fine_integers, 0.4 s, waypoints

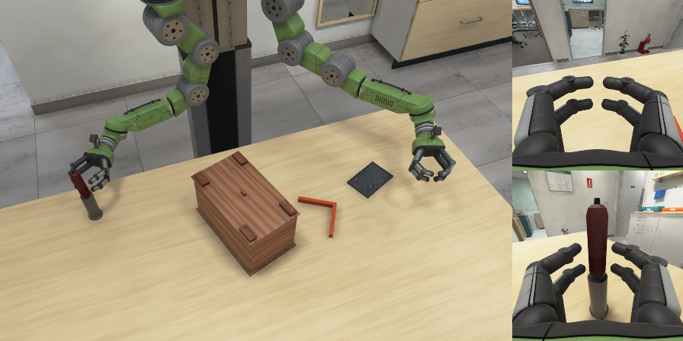R 348 -569 912, 85 -52 0, -52 -85 -1, 43, tips 19 -31 146, 18 28 145, -18 28 145, -18 -28 145. L 752 424 982, 91 -34 -25, -35 -94 0, 12, tips 18 14 130, 18 -13 130, -18 -14 130, -18 14 131. Base. Camera 1341 -361 1988, -61 23 -76, 34 94 0
34753,-56900,91223,19066,-5515,19182,4299,1881,-3071,14579,1842,2828,14502,-1842,2827,14525,-1842,-2799,14546,75192,42383,98165,22877,-4198,17730,1156,1842,1409,13045,1842,-1348,13019,-1842,-1420,13049,-1842,1407,13058,0,0,0

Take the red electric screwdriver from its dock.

35793,-57550,91227,19072,-5526,19165,4859,1880,-3222,14650,1842,3499,14704,-1842,3504,14731,-1842,-3550,14702,75189,42404,98154,22877,-4198,17730,1180,1842,1417,13048,1842,-1392,13002,-1842,-1366,13032,-1842,1396,13032,5,-1,0
